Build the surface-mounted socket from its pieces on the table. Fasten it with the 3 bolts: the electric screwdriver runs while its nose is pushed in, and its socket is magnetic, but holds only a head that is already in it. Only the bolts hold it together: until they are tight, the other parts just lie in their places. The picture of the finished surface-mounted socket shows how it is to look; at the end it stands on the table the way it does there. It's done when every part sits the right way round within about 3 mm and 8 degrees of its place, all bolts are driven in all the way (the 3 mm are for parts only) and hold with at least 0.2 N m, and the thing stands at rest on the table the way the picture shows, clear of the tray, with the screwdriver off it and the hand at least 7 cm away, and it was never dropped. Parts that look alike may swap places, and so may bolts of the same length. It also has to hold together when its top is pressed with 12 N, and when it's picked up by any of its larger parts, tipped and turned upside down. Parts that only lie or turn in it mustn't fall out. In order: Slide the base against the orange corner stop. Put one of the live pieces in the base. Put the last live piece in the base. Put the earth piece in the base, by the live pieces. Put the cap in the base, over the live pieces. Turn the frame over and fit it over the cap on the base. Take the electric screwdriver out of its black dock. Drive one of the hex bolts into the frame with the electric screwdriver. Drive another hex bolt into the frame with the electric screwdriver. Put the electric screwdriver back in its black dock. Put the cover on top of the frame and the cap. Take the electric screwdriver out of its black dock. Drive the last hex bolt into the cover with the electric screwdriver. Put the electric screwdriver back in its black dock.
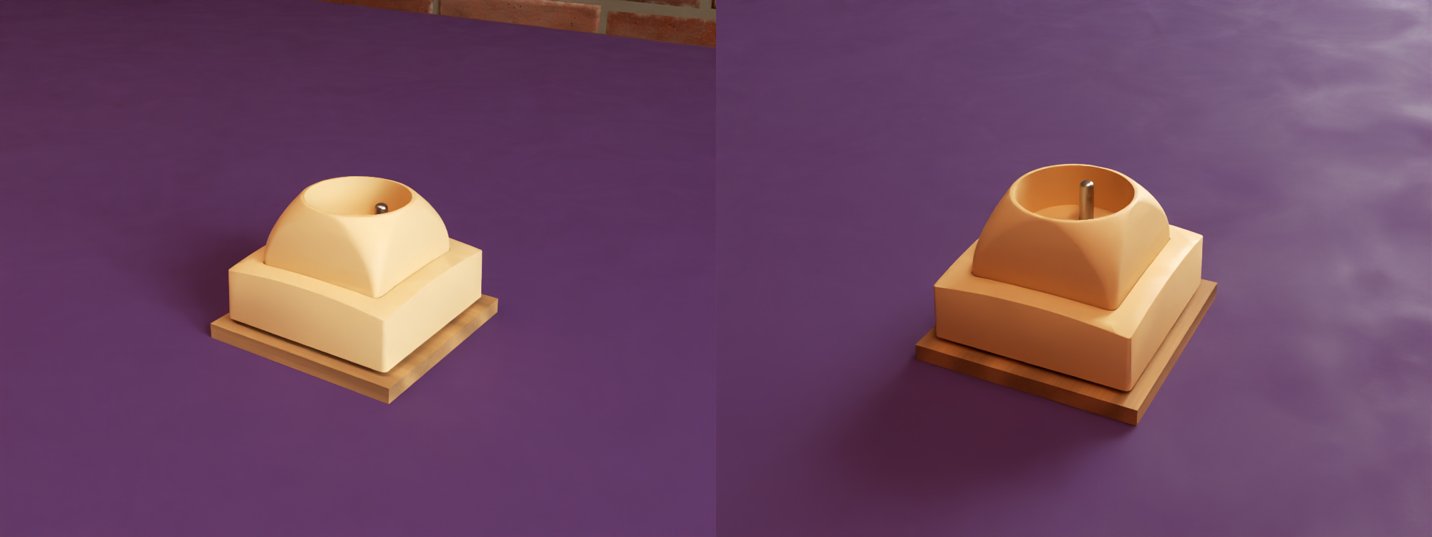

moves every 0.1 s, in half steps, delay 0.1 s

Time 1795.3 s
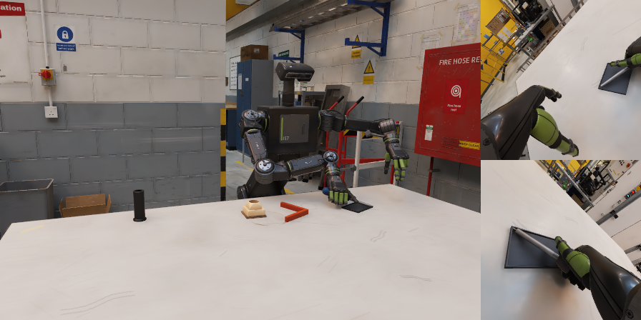C511 R603620601494599487512488402000t565596578i521542586m505538581r489536576l471543574e527587627 L665588620500600501492499600096t515511623i523396625m506396625r490460566l479460560e692548714

R501500502
R499496503
R499494503
R496494501
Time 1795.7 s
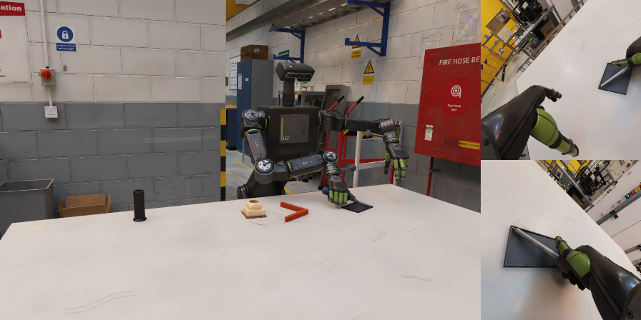C511 R603620601493599487512488401000t565596579i521542586m505538581r489536576l471543574e527587626 L665588620500600501492499600096t515511623i523396625m506396625r490460566l479460560e692548714

hold
hold
hold
hold
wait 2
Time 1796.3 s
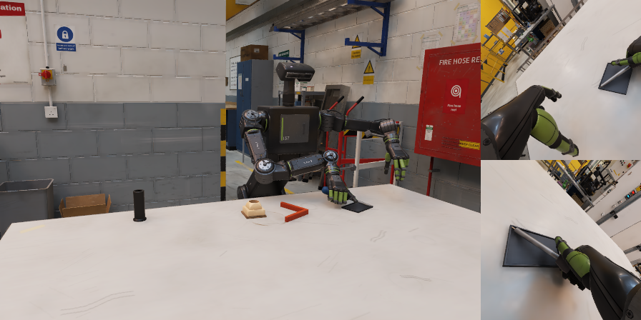C511 R603620601492599487513488401000t565596579i521542586m505538581r489536576l471543574e527587626 L665588620500600501492499600096t515511623i523396625m506396625r490460566l479460560e693548714

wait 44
R496496501
R493492503
R490490502
R489486500
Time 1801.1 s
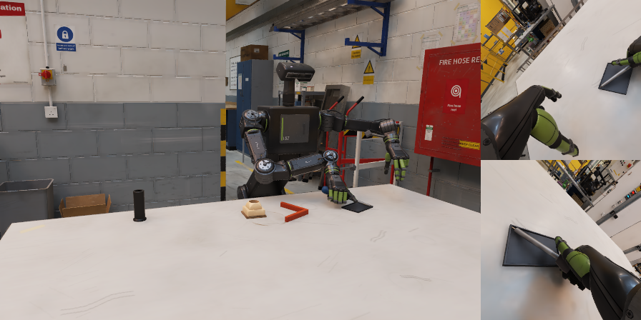C511 R602619601491599487513488401000t565596579i521542586m505538581r489536576l471543574e527587626 L665588620500600501492499600096t515511623i523396625m506396625r490460566l479460560e692548714

R487480500
R484476502
R478472504e485488488
R474468503
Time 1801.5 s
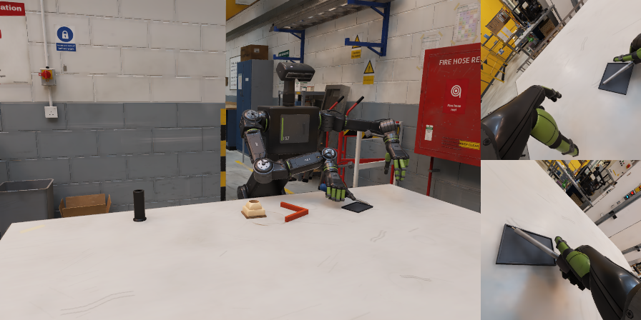C511 R599616601491599487513488401000t565596579i521542586m505538581r489536576l471543574e524585625 L665588620500600501492499600096t515511623i523396625m506396625r490460566l479460560e693548714

R479476501
hold
hold
hold
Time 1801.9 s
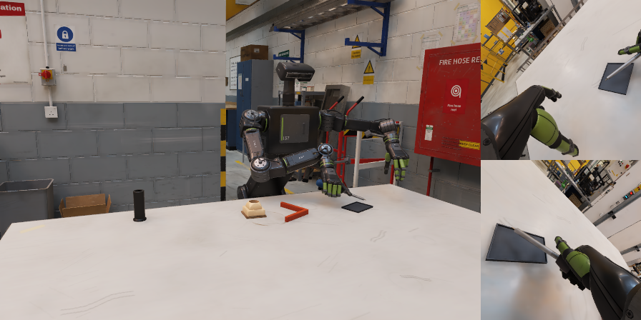C511 R596612602491599487513488401000t565596579i521542586m505538581r489536576l471543574e523585624 L665588620500600501492499600096t515511623i523396625m506396625r490460566l479460560e692548715

hold
hold
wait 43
R498494501498498501500 L494498500498502501500
R499490503497496503500 L485502495496504501500
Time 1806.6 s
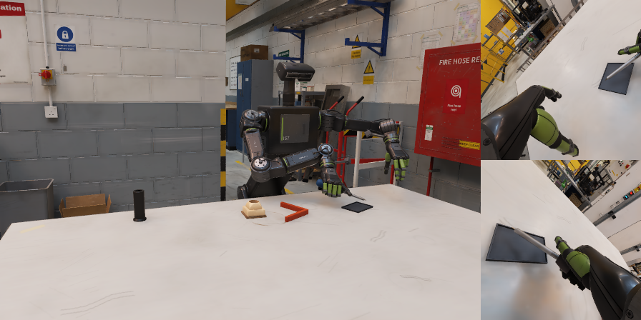C511 R596612602491599487513488402000t565596579i521542586m505538581r489536576l471543574e523584624 L664588620500600500492500600096t515511623i523396625m506396625r490460566l479460560e692548715

R503484501495490508500 L473506484493510505500
R504476500490484514500 L455510472486516509500
R506470500485480518500 L443514461483520511500
R507466502484476521500 L435518458481524511500
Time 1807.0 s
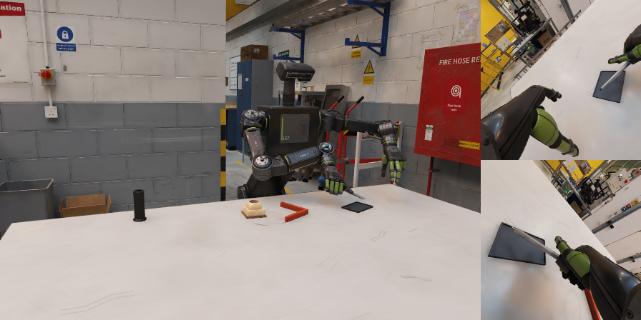C511 R597608601483596478525483405000t565596579i521542586m505538581r489536576l471543574e525581621 L656591614494599492503508600096t515511623i523396625m506396625r490460566l479460560e692551711

R507464502485474523500 L433518457479526512500
R507464502483474523500 L432518455477526513500
R507464502482476521500 L429518454478524515500
R504464500484476521500 L431520453480524514500
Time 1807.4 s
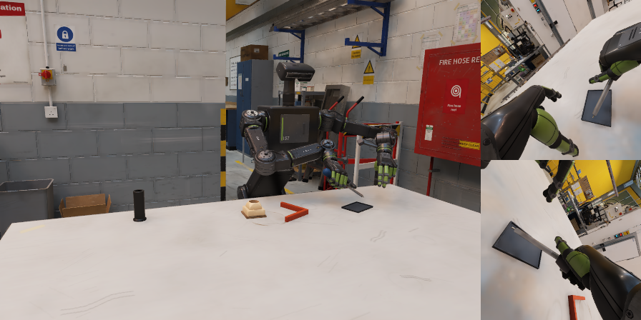C511 R599601600472588462546478414000t565596579i521542586m505538581r489536576l471543574e527574618 L641595603481596479520524595096t515511623i523396625m506396625r490460566l479460560e689558705

R504464500485476523500 L435522456479524512500e480528463
R505466502485474523500 L438522459479524512500
R506468504484474521500 L446516463483520511500
R503468503484476521500e503462486 L458512473488514509500
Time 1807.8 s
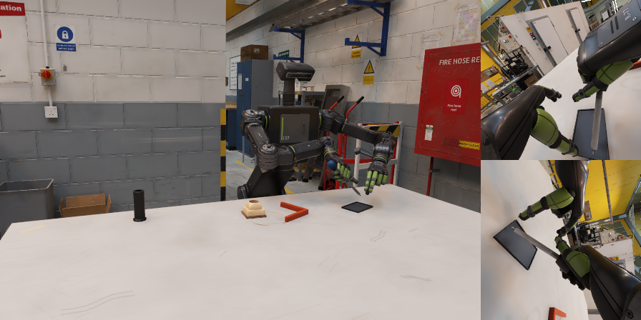C511 R600594600467578446565478427000t565596579i521542586m505538581r489536576l471543574e529567615 L628600594469590471533539586096t515511623i523396625m506396625r490460566l479460560e684564696

R503464501484476521500 L473506484491508505500
R503464503485476523500
R505466502485476523500
R505468502484474521500
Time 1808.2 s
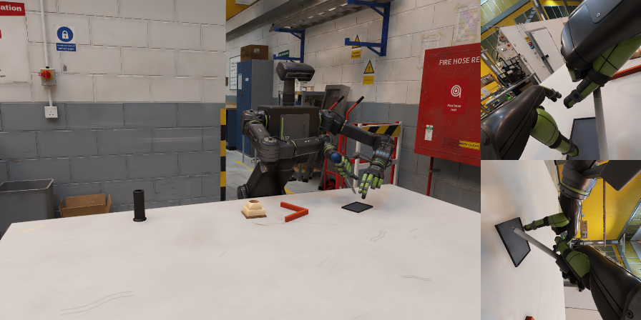C511 R601587599466564431580482443000t565596579i521542586m505538581r489536576l471543574e529559613 L624601591465588469535543583096t515511623i523396625m506396625r490460566l479460560e682566694

R503470501484474521500 L498498501
R500468500485476523500
R500466500485476523500
R503464501484474521500e490456491
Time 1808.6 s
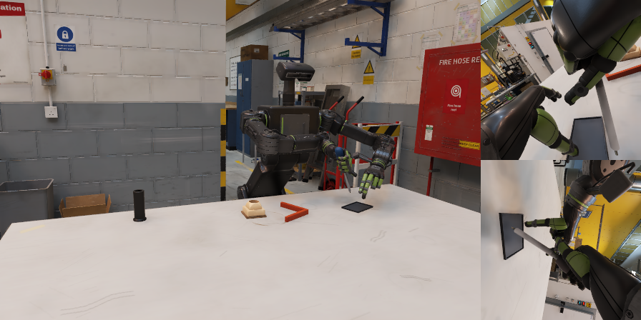C511 R602580599470549418592491461000t565596579i521542586m505538581r489536576l471543574e528551611 L624601591465588469535543583096t515511623i523396625m506396625r490460566l479460560e682566694

R503466501484474521500
R502466499485476523500
R502468499485476523500
R502468499486476520500m500500493
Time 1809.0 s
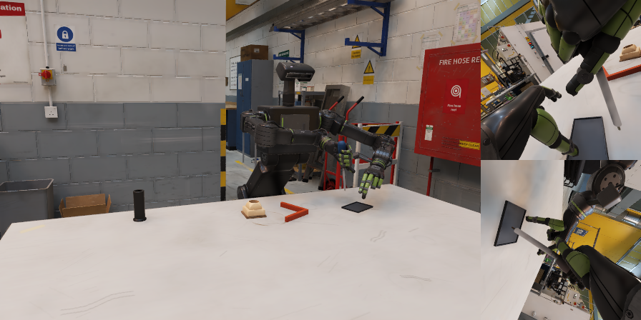C511 R604572598480534408598504480000t565596579i521542585m505538581r489536576l471543574e525543609 L624601591465588468535543583096t515511623i523396625m506396625r490460566l479460560e682566694

R500472500487480518500
R498478501492486512500
R498486501496490508500
hold
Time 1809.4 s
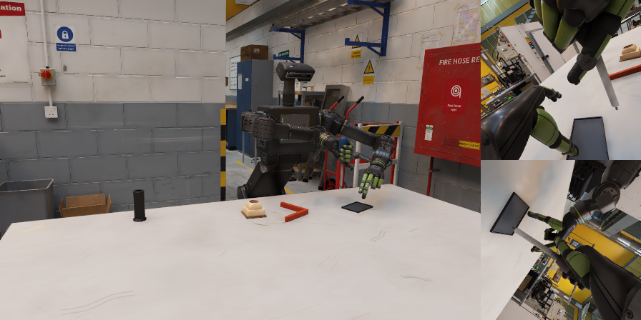C511 R604568598488526404599513491000t565596579i521542585m505538581r489536576l471543574e522538609 L624601591465588468535543583096t515511623i523396625m506396625r490460566l479460560e682566694

R498496501500500500500
hold
hold
hold
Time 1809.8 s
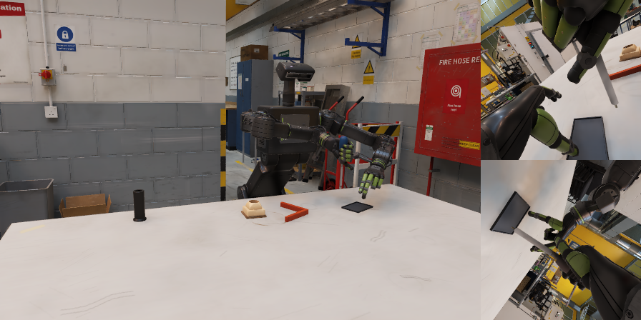C511 R604568597488525404599514491000t565596579i521542585m505538581r489536576l471543574e522537609 L624601591465588469535543583096t515511623i523396625m506396625r490460566l479460560e682566694

B500495500
R496498501500500500500 B500486500
B500476501
B500467501
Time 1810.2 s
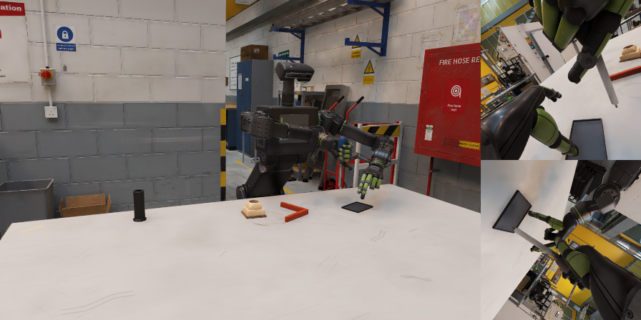C511 R600568596488525404599514491000t565596579i521542585m505538581r489536576l471543574e517537607 L620601590465588468535544583096t515511623i523396625m506396625r490460566l479460560e677566692

R493496498 B501458501
B501450501
B500443501
B500439501
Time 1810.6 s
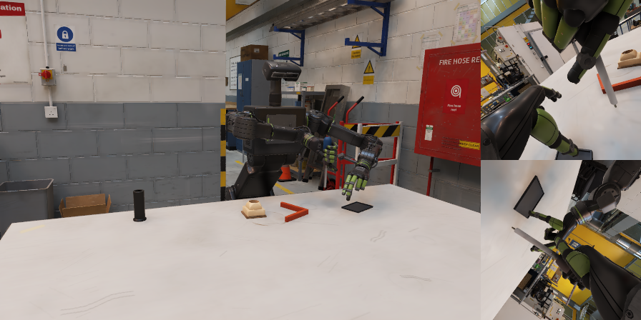C511 R580568588488525404599514491000t565596579i521542585m505538581r489536576l471543574e498537599 L600601582465588468535543583096t515511623i523396625m506396625r490460566l479460560e658566685

B501435501
B501432501
L498498501 B501431502
B501432502
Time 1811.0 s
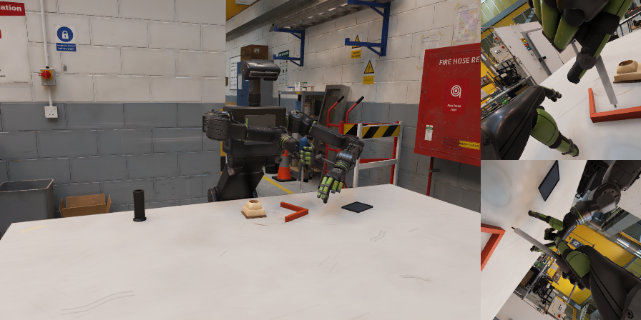C511 R554568578489525404599514492000t565596579i521542585m505538581r489536576l471543574e471537589 L574601572466588468534543583096t515511623i523396625m506396625r490460566l479460560e631566676

B500433501
B500437501
B501442501
B501448501
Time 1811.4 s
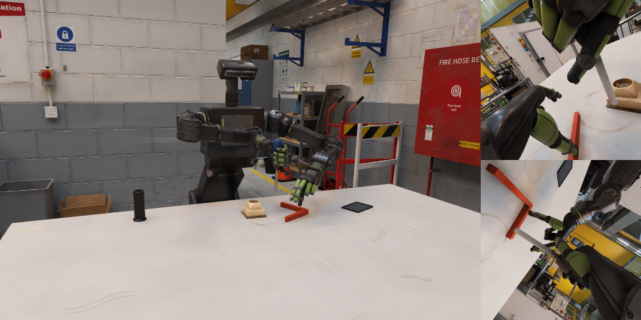C511 R528568569489525404599513492000t565596579i521542585m505538581r489536576l471543574e446537579 L548601563466588468534543583096t515511623i523396625m506396625r490460566l479460560e605566667

B500455501
B500463501
R502496506 B500472501
B500482500
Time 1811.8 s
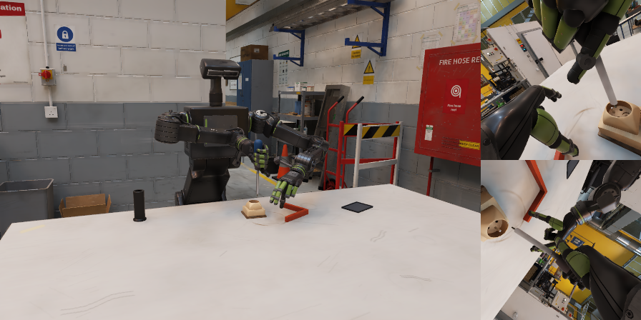C511 R512568563489525404599513493000t565596579i521542585m505538581r489536576l471543574e431537573 L532601557466589468534543584096t515511623i523396625m506396625r490460566l479460560e590566661

B500492500
hold
hold
hold
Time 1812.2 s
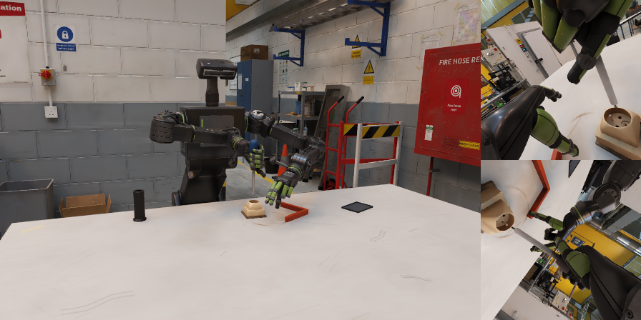C511 R512568562489525404599514493000t565596579i521542585m505538581r489536576l471543574e429537572 L532601557466588468534543584096t515511623i523396625m506396625r490460566l479460560e588566660

hold
hold
hold
hold
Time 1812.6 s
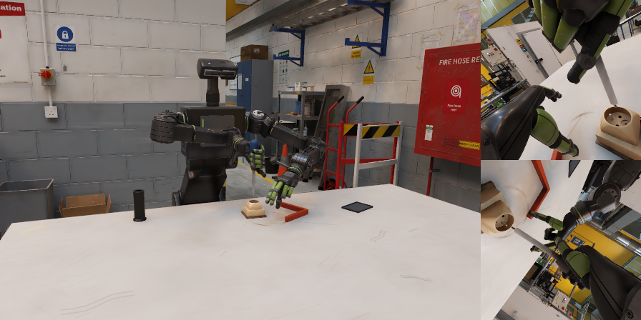C511 R511568562489525404599514492000t565596579i521542585m505538581r489536576l471543574e429537572 L531601556466588468534543584096t515511623i523396625m506396625r490460566l479460560e588566660

hold
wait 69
R496504506 L496514506
R496512512503502501500 L496532512500498500500
R498510511 L497528510
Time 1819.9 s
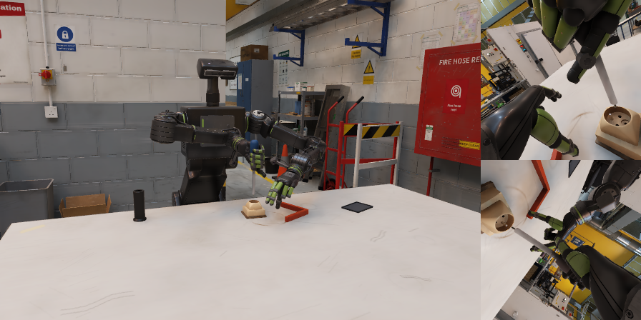C511 R511569563489525404599514492000t565596579i521542585m505538581r489536576l471543574e430538572 L531604557466588468534543584096t515511623i523396625m506396625r490460566l479460560e587568661

L498510505
R496498501
hold
hold
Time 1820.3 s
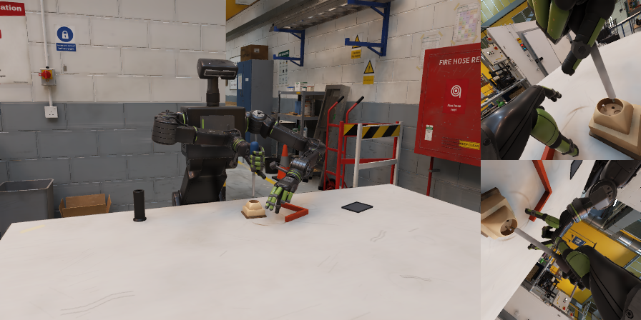C511 R511570564488525404599514492000t565596579i521542585m505538581r489536576l471543574e430539572 L531606558466588468533543584096t515511623i523396625m506396625r490460566l479460560e587569662

hold
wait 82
R499500503
R499506503
R499512503
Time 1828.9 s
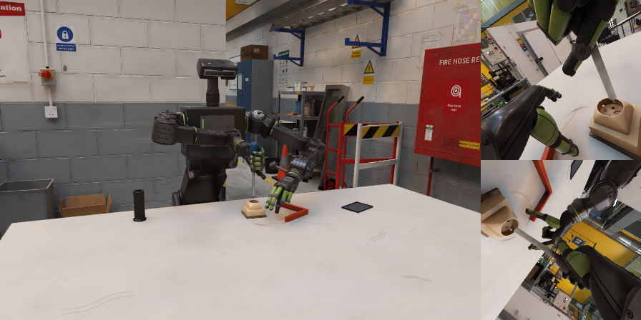C511 R511571564488525404599515492000t565596579i521542585m505538581r489536576l471543574e431539572 L531606558466588468533543584096t515511623i523396625m506396625r490460566l479460560e587569662

R497516503
R497518503500500500500
R496518501
R496512501
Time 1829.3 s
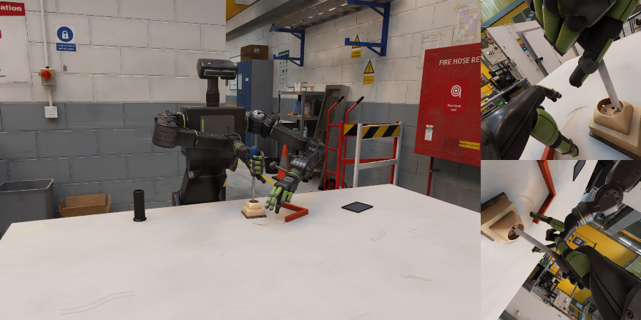C511 R511575564488525404599515492000t565596579i521542585m505538581r489536576l471543574e431542573 L531606558466588468533543584096t515511623i523396625m506396625r490460566l479460560e587569662

R498506501
R498502501
hold
hold
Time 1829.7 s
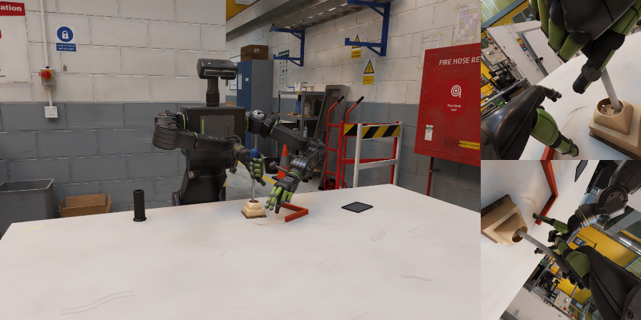C511 R511577564488525404599515492000t565596579i521542585m505538581r489536576l471543574e431543573 L531606558466588468533543584096t515511623i523396625m506396625r490460566l479460560e587569662

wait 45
R499498503
R497500503500500500500
R497502503
R498500501500500500500
hold
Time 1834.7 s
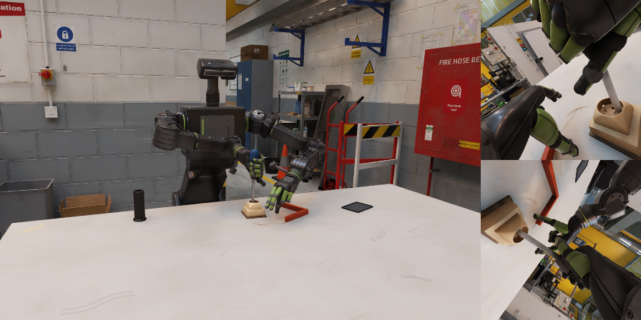C511 R511577564488525404599515492000t565596579i521541585m505538580r489536576l471543574e431543573 L531606558466588468533543584096t515511623i523396625m506396625r490460566l479460560e587569662

R501500502
R499498503
R498498505
R495498504r500500494
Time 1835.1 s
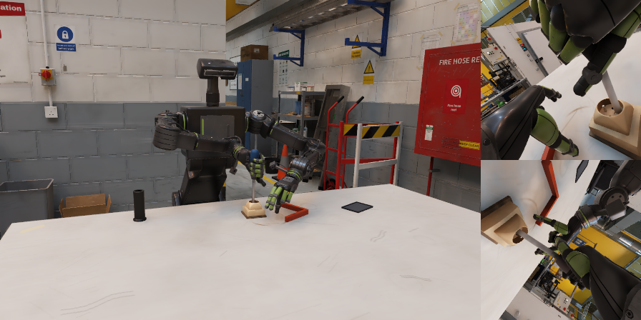C511 R511577564488525404598515492000t565596579i521541585m505538580r489536576l471543574e432543573 L531606558466588468533543584096t515511623i523396625m506396625r490460566l479460560e587569662

R494498502
R494498500
R495496498
hold
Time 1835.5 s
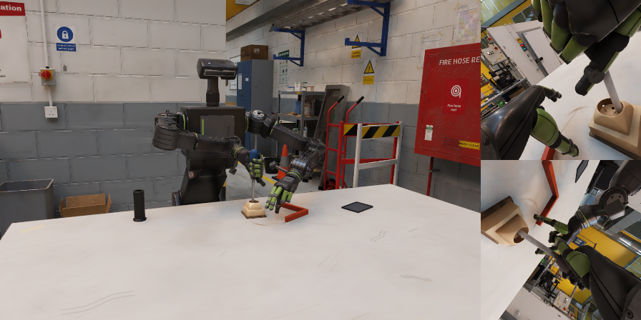C511 R511577564488525404599515492000t565596579i521541585m505538580r489536576l472543574e431544573 L531606558466588468533543584096t515511623i523396625m506396625r490460566l479460560e587569662

R499496498
R502498499
R501498504i500498494
hold
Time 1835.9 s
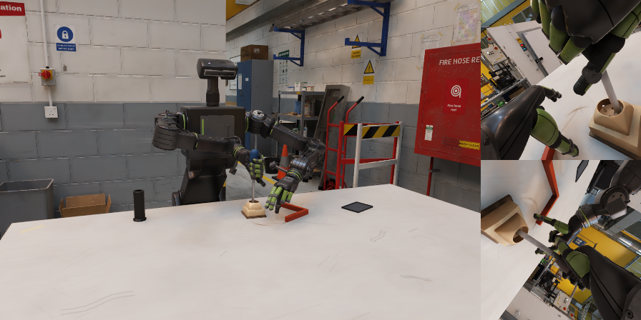C511 R511577564488525404598515491000t565596579i521541585m505538580r489536576l472543574e432544573 L531606558466588468533543584096t515511623i523396625m506396625r490460566l479460560e587569662

R498496505
hold
R495498504
hold
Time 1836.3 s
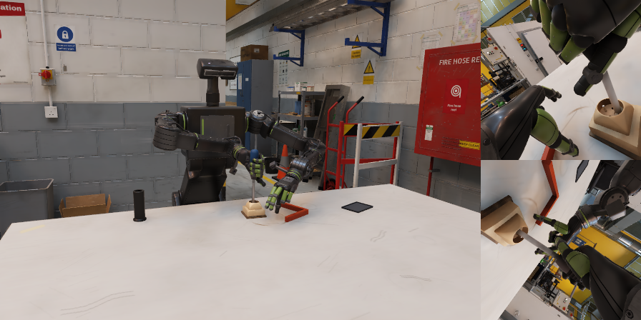C511 R511577564488524404599515491000t565596579i521541585m505538580r489535576l472543574e432544573 L531606558466588468533543584096t515511623i523396625m506396625r490460566l479460560e587569662

R496500500
hold
R498498501
hold
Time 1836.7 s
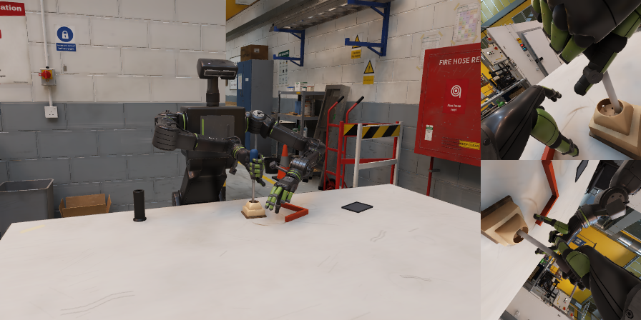C511 R511577564488525404599515491000t565596579i521541585m505538580r489535576l472543574e431544573 L531606558466588468533543584096t515511623i523396625m506396625r490460566l479460560e587569662

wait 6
R497496503
hold
hold
hold
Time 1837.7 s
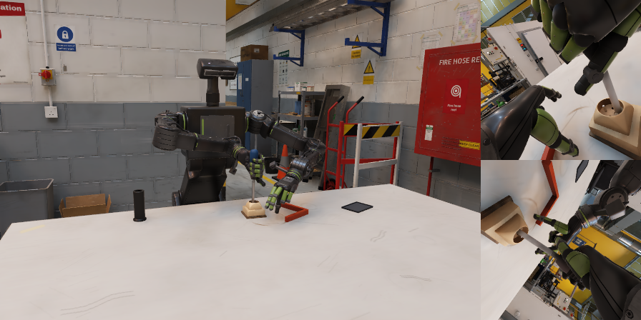C511 R511577564488525404599515491000t565596579i521541585m505538580r489535576l472543574e431544573 L531606558466588468533543584096t515511623i523396625m506396625r490460566l479460560e587569662

hold
hold
R498498501
hold
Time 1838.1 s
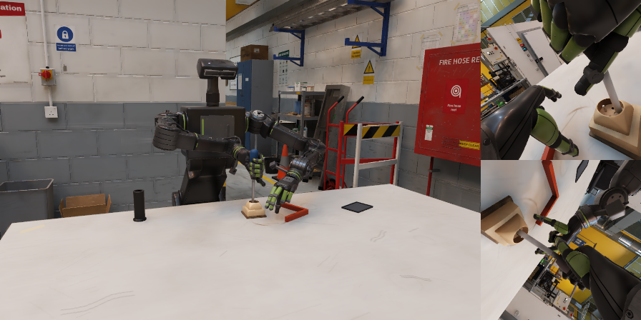C511 R511577564488525404599515492000t565596579i521541585m505538580r489535576l472543574e431544573 L531606558466588468533543584096t515511623i523396625m506396625r490460566l479460560e587569662

Rt499500501i501498494
hold
R498494501
hold
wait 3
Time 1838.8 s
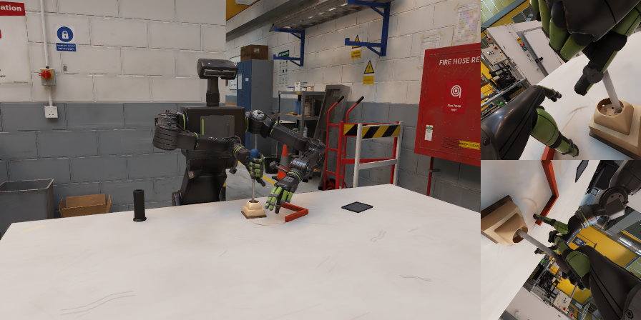C511 R511577564488525404599515492000t566596578i522541585m505538580r489535576l472543574e431544573 L531606558466588468533543584096t515511623i523396625m506396625r490460566l479460560e587569662

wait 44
R496498501500500500500
R497500503
hold
R500500504
R497500503
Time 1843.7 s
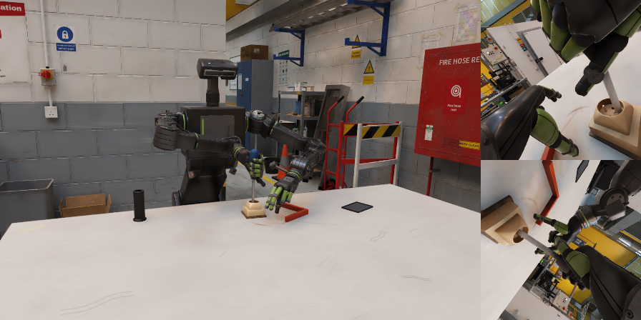C511 R511577564488524404598515491000t566596578i522541585m505538580r489535576l472543574e432544573 L531606558466588468533543584096t515511623i523396625m506396625r490460566l479460560e587569662

R494500502i500499493
R496500500
R497498497
hold
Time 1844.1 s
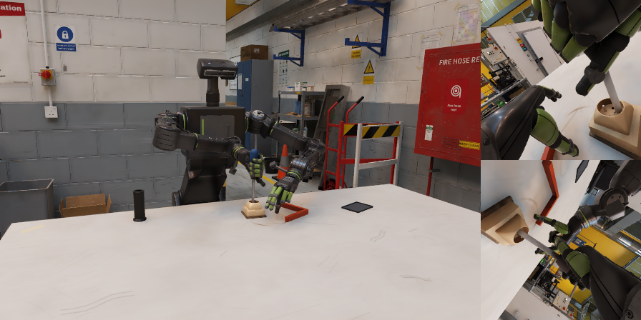C511 R511577564488524404599515492000t566596578i521541585m505538580r489535576l472543574e431544573 L531606558466588468533543584096t515511623i523396625m506396625r490460566l479460560e587569662

R499498498
R500496500
R501496504
R500496504
